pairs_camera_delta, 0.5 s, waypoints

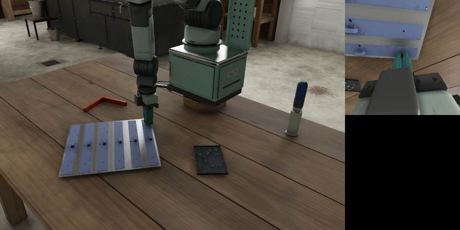R -92 22 1172, 0 88 48, -42 -44 79, 6. Camera 609, 0 -88 -48

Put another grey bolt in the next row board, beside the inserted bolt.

position x=+0 y=+0 z=+0 grip=+12
